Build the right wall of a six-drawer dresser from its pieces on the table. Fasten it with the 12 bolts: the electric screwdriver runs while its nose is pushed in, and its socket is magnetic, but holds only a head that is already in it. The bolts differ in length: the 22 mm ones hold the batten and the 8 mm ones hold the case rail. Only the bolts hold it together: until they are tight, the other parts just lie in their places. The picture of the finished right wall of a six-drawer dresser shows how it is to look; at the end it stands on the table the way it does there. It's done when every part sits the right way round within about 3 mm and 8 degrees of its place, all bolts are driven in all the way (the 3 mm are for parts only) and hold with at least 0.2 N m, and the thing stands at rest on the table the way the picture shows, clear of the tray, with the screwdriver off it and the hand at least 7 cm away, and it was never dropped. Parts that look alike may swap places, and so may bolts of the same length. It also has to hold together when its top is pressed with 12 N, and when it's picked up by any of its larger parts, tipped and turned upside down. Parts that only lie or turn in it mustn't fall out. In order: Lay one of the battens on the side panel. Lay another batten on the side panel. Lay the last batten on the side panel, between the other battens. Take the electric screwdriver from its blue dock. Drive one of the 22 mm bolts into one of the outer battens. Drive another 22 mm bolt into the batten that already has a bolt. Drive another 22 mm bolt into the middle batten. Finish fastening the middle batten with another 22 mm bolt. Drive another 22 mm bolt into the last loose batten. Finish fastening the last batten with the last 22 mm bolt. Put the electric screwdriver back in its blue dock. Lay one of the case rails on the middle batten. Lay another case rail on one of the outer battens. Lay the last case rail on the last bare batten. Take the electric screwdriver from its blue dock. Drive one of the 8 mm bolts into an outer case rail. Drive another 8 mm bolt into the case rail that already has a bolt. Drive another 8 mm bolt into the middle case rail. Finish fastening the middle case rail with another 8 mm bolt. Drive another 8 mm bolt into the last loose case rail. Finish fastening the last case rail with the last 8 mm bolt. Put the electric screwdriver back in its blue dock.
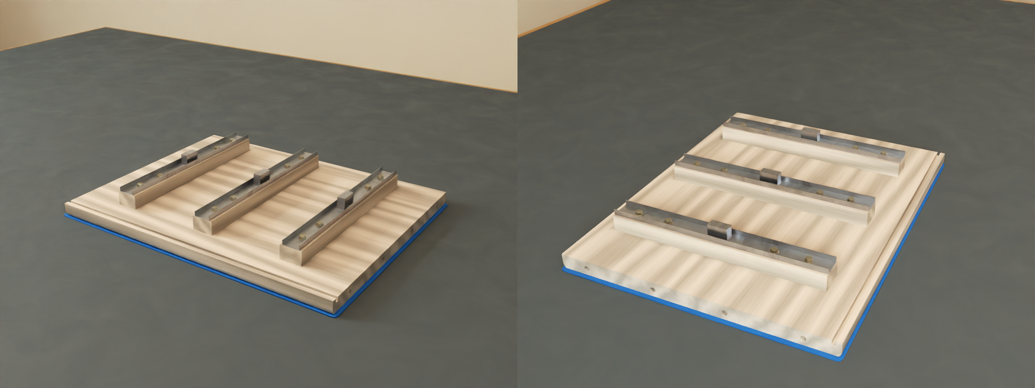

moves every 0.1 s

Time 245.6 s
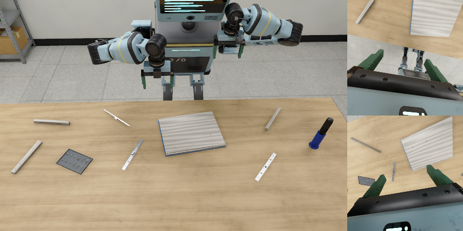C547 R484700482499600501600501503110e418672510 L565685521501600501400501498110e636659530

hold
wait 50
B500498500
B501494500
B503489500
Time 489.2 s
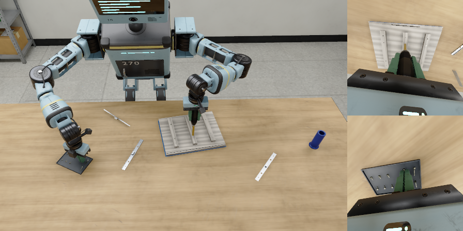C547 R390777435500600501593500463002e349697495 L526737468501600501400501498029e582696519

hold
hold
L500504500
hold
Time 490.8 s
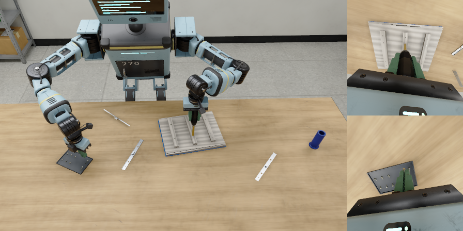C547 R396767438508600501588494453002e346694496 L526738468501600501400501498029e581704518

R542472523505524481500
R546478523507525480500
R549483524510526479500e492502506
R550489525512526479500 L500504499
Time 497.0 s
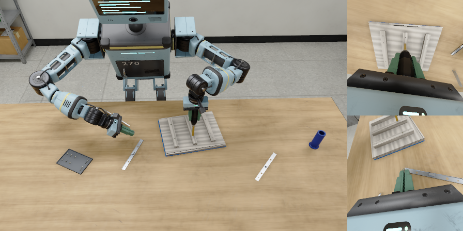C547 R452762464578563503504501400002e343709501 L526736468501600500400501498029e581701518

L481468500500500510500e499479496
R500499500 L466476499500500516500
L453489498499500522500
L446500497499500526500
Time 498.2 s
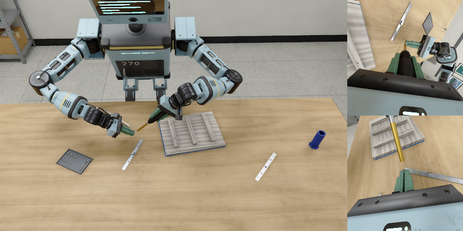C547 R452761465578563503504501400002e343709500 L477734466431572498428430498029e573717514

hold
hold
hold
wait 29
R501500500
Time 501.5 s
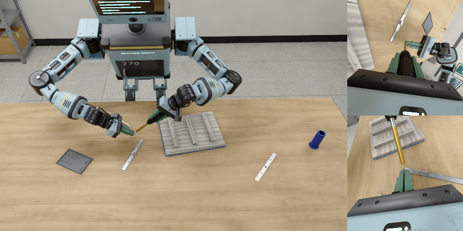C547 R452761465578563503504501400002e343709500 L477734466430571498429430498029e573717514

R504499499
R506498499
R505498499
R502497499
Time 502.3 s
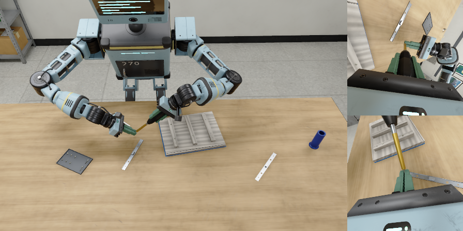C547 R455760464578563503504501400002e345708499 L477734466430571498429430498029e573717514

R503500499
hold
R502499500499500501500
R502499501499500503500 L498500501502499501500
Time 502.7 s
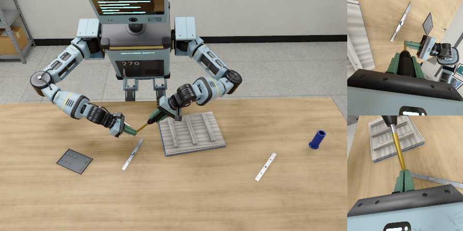C547 R456760464577564503503500400002e346707498 L477734465431572498428431498029e573717514

R501498501500500507500e506484493 L498500500505496501500
R500497500500500510500 L498500499510491502500
R500497500499500511500 L499500499516484502500
R501498500499500509500 L499500500521479502500
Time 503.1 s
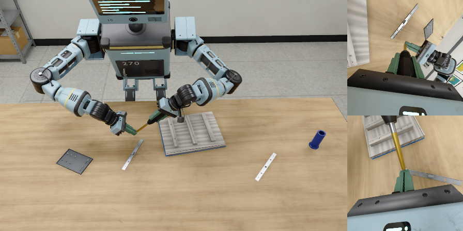C547 R455760464567574502503500400002e349700495 L477734465430572499431432473029e573717514

R501498501500500505500 L498500500524476501500
L499499500525475501500
R500499501 L499500501525475502500
L500500501524474502500
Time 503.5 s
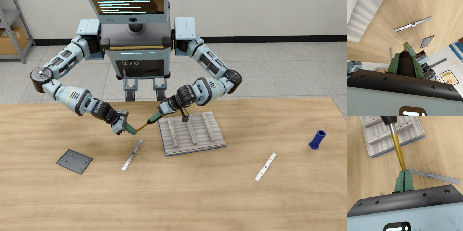C547 R455760464564576502503500400001e350698494 L477734465430571499451450429029e573716514

L500500501524475501500
L500500500524476501500e502494499
L499500499522478501500
L499499500517483501500
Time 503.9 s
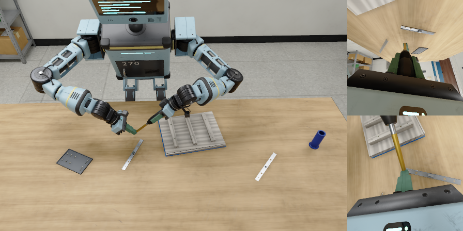C547 R455760464565576502503500400000e350698494 L477734465429571499480479404029e574714514

L500499500509491501500
L500499500
hold
hold
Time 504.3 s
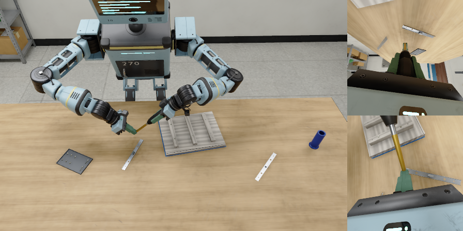C547 R455760464565576502503500400000e350698494 L477734465429571499485484403029e574714514

R500500500
hold
hold
hold
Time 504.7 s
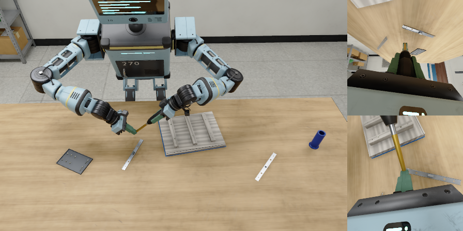C547 R455760464565576502503500400000e350698494 L477734465429571499485483403029e574714514

hold
hold
hold
hold
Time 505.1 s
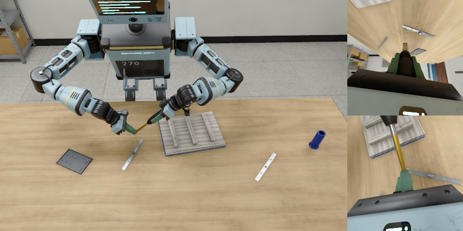C547 R455760464565576502503500400000e350698494 L477734465429571499485483403029e574714514

hold
hold
hold
hold
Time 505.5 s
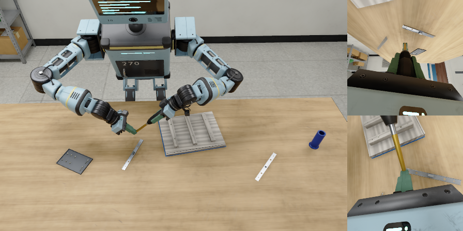C547 R455760464565576502503500400000e350698494 L477734465429571499485483403029e574714514

hold
R500500500500500500514
R500500500500500500509
hold
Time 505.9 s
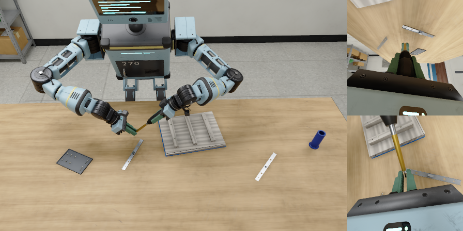C547 R455760464565576502503500400008e350698494 L477734465429570499485483403029e574714514

hold
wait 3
R493495499499499501500
R484489497498497502500 L501499500
R472492488494492506500 L508494502498502498500
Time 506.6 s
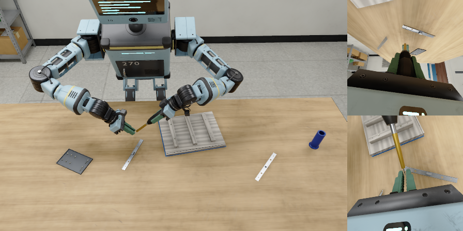C547 R452757464563577502505499400008e348697495 L477734465429570499485483403029e574714514

R462501479490486511500e494489504 L517488504496505496500
R457506474488482515500 L526482510490513490500
R456508472488480516500 L532480517484521484500
R454509471489479516500 L535482521482526481500
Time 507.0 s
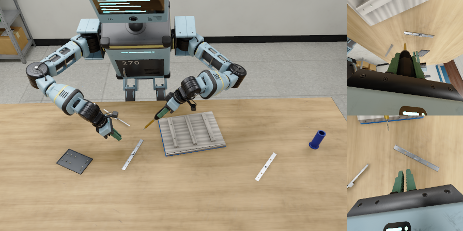C547 R434759454547588503531486406008e346693496 L487728469440580500464473411029e578707516

R454507471490479515500 L536486521483528480500
R453508472492479516500 L537491523485530480500
R452509473493478516500 L538495524487531480500
R454509472494478516500 L538497523490532480500
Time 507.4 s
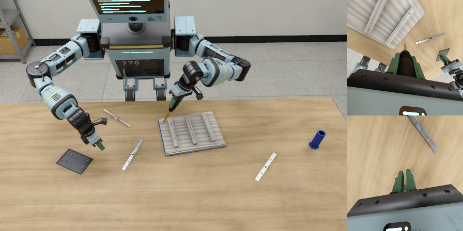C547 R414763442525597502562486423008e348692495 L503724479466594500423472442029e582700519

R456509471495478515500e512496492 L537499522492532480500
R462509474496480514500 L535503520494531481500e508491508
R468508479497483512500 L532506519497529482500e508489510
R479507485498488509500 L523506515498521487500e507488510
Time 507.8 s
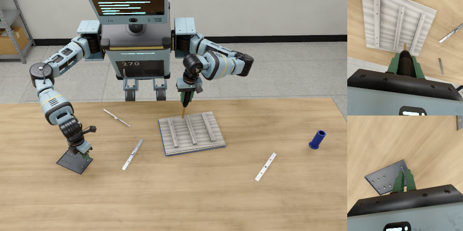C547 R397767431505600502583497445008e352691493 L517725488493600501401493485029e586696523

R488510491499493505500 L515508509499513492500
R495511498500497503500 L508507505500507496500
R499501498499499501500
hold
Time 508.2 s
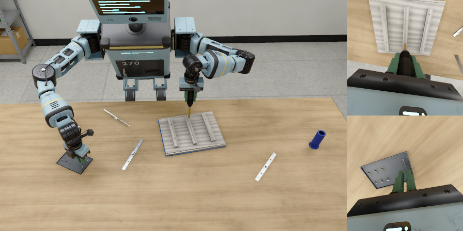C547 R394770429500600501587501451008e354692491 L522728490501600500400501498029e587694525

R500500500
hold
hold
hold
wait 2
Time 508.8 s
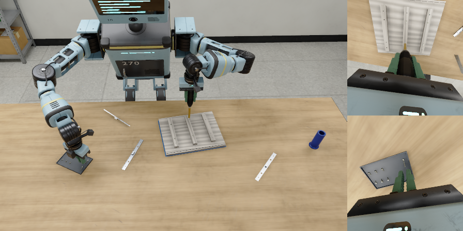C547 R394770429500600500587501451008e354692492 L522728490501600500400501498029e587694525

hold
hold
hold
hold
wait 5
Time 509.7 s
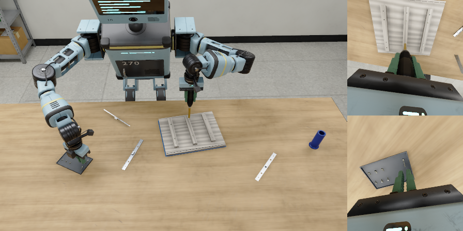C547 R394770429500600500587501451008e354692492 L522728490501600500400501498029e587694525

hold
hold
hold
hold
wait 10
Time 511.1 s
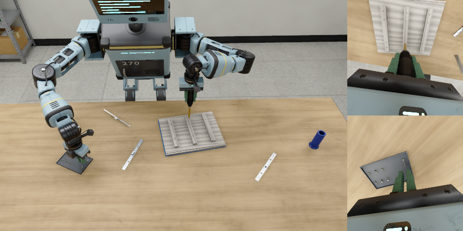C547 R394770429500600500587501451008e354692492 L522728490501600500400501498029e587694525

hold
hold
hold
hold
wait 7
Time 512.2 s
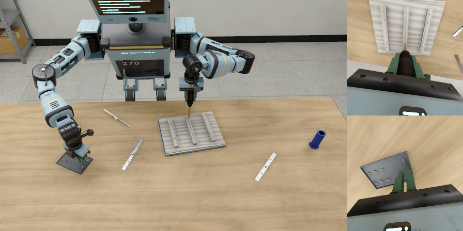C547 R394770429500600500587501451008e354692492 L522728490501600500400501498029e587694525

R502505504500499500500 L500503502
R505511509500498500500 L500508505
R505514509500498500500 L501510506
R502513505 L501508504
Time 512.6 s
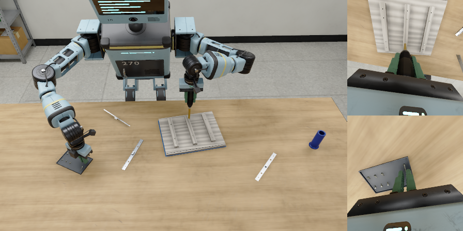C547 R395774431500600500588501453008e354694492 L522731492501600500400501498029e588695527

R500509503 L500506501
L499504500
L499502500
R500500500 L500502500
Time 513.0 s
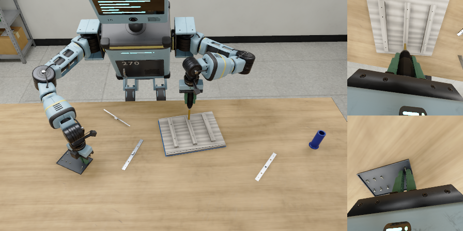C547 R395776432500600500588501453008e353695492 L522733492501600500400501498029e588696527

hold
L500501500
hold
hold
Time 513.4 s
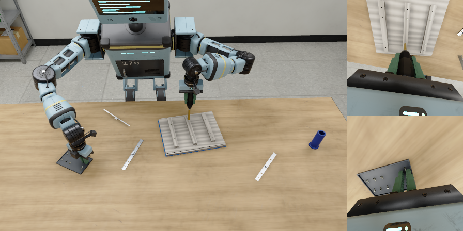C547 R395776432500600500588500453008e353695492 L522733492501600500400501498029e588697527

hold
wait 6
L500503500
L499505501
hold
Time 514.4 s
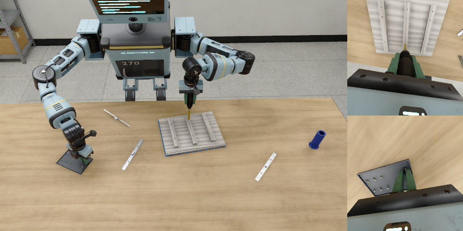C547 R395776432500600500588500453008e354695492 L521733492501600500400501498029e588697527

L499503502
L499501501
L499500500
L499500499
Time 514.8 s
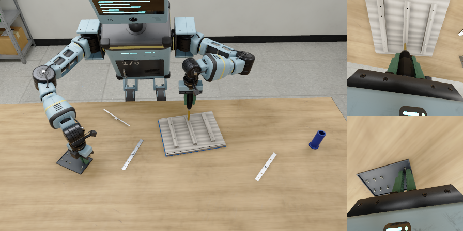C547 R395776432500600500588501453008e354695492 L521735493501600500400501498029e588697527

L499499498
L500499498
L501499499
L502499500
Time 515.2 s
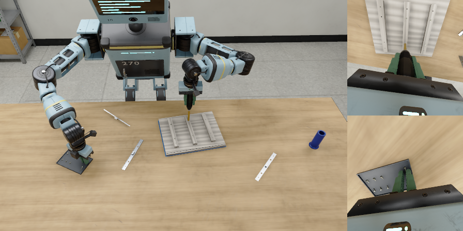C547 R395776432500600500588501453008e353695492 L521735492501600500400501498029e588697527

hold
L501499501
L500499502
L499500502
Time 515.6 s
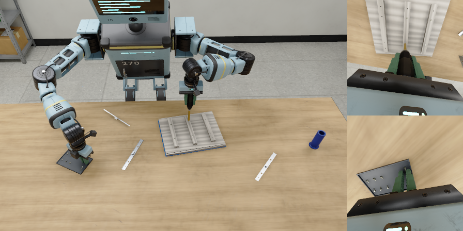C547 R395776432500600500588501453008e353695492 L521735492500600500400500498029e588697528

L499500501
L499500500
L500499499
hold
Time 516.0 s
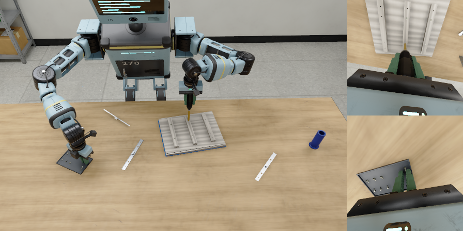C547 R395776432500600500588501453008e353695492 L521735492501600500400501498029e588697527

L500499499
hold
hold
L500499500
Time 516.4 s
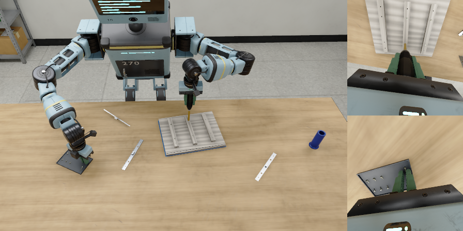C547 R395776432500600500588501453008e354695492 L521735492501600500400501498029e588697527

hold
hold
hold
hold
L500501499
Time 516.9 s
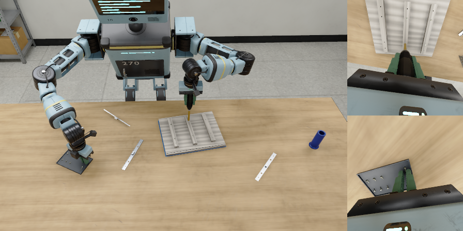C547 R395776432500600500588501453008e354695492 L521735492501600500400501498029e588697527

L501503499
L500504499
L500504499
L500503499
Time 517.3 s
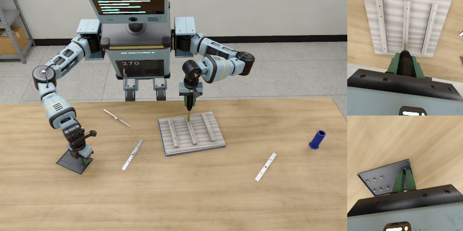C547 R395776432500600500588501453008e354695492 L521737492501600501400501498029e588698527

L500503500
L500504500
hold
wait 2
L500503499
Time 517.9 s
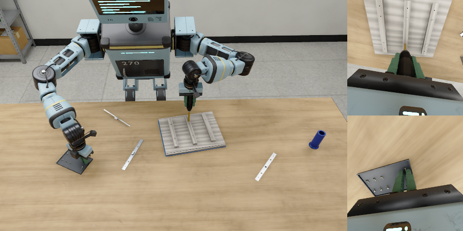C547 R395776432500600500588500453008e354695492 L521737492501600501400501498029e588698527

hold
hold
hold
hold
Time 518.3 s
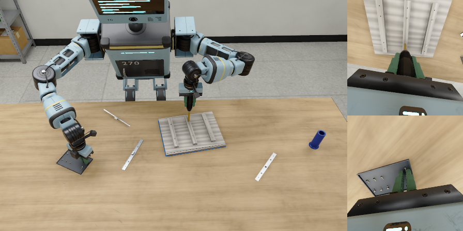C547 R395776432500600500588500453008e354695492 L521737492501600501400501498029e588699527

L501503499
hold
hold
hold
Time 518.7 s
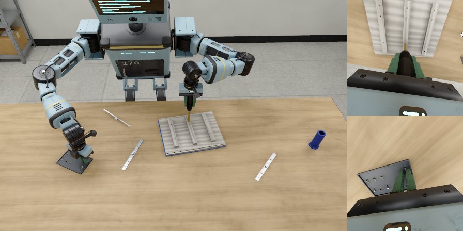C547 R395776432500600500588500453008e354695492 L521737492501600501400501498029e588699527

hold
Le495526497
hold
L500504499
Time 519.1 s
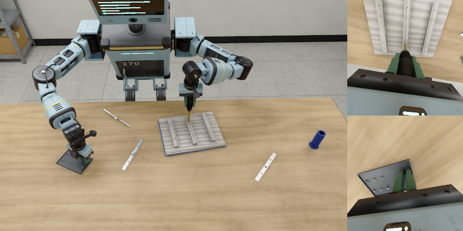C547 R395776432500600501588501453008e353695492 L521738492501600501400501498029e587705526

hold
hold
hold
hold
